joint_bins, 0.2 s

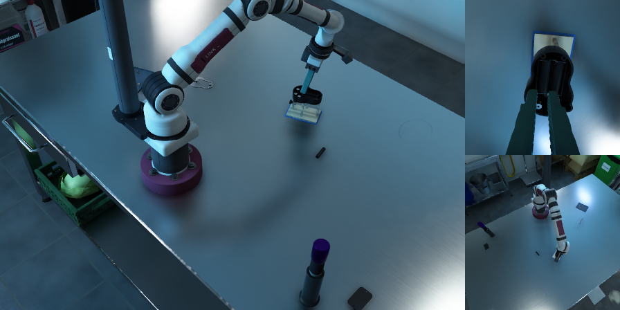R joints 14 49 75 -12 75 -154, 462 -84 96, -7 16 -98, -91 -40 0, 12. Camera -563 -808 1102, 48 49 -73, 72 -70 1

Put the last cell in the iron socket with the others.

128 125 127 126 133 127 39
